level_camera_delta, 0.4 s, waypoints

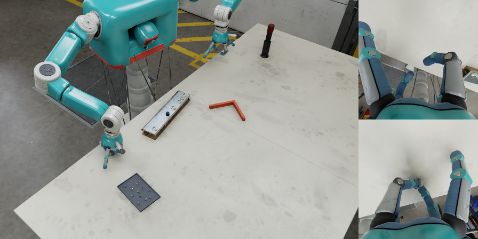R -279 1075 902, -16 99 4, -97 -16 20, 0, tips 0 -7 120, 79 0 120, 0 5 119, -79 0 120. L 207 951 1465, 0 100 0, 56 0 -83, 30, tips 0 22 111, 96 0 108, 0 -22 111, -93 0 112. Base. Camera 1091, 0 70 71, 100 0 0

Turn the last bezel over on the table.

R500501500t500505497i497500501m500491495r503500501 L500500500500500500499t500500500i500500500m500500500r497500497 B500500500
